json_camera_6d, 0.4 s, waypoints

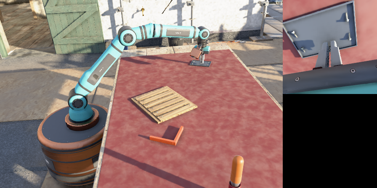R 459 -248 1987, 8 87 48, 90 14 -41, 6. Base. Camera 832, -8 -87 -49
{"arm": {"position": [0.459, -0.248, 1.987], "rotation": [0.422, -0.471, 0.775, 0.903, 0.139, -0.407], "gripper": 0.006}, "base": [0.000, 0.000, 0.000]}

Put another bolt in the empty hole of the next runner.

{"arm": {"position": [0.458, -0.248, 1.984], "rotation": [0.186, -0.490, 0.851, 0.979, 0.018, -0.203], "gripper": 0.000}, "base": [0.000, 0.000, 0.000]}
